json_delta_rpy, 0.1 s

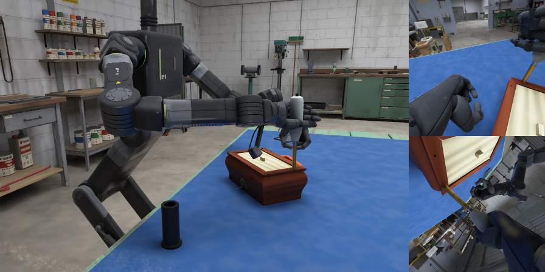R 623 -195 234, 95 30 -7, -30 93 -20, 0, tips 18 65 116, 20 79 126, 4 44 122, -12 60 120, -28 86 110. L 560 -44 106, 0 -51 -86, -100 0 0, 2, tips 17 -35 106, 18 -59 108, 7 -43 74, -10 -40 66, -21 -39 59. Base. Camera 631 -1073 401, -35 91 -24, 94 35 -1

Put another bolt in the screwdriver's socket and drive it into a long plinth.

{"right": {"position": {"x": 0.0, "y": -0.5, "z": 4.5}}, "left": {"grip": 0.01}}
